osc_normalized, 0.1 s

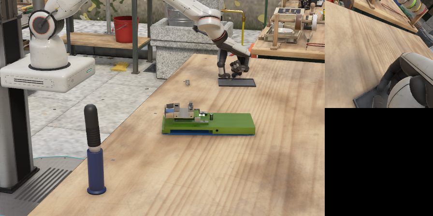R 781 197 771, 0 0 -100, 68 73 0, 1, tips 24 50 154, 26 83 157, 9 62 105, -14 57 94, -30 56 84. Base. Camera 1147 -1914 1415, -28 90 -34, 95 30 0

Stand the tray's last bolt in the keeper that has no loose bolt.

[0.000, 0.001, -0.002, 0.000, 0.000, 0.000, 0.99, 0.000, 0.000, 0.000, 0.000, 0.000, 0.000, 0.000, 0.000, 0.000, 0.000, 0.000, 0.000, 0.000, 0.000, 0.000, 0.000, 0.000, 0.000]
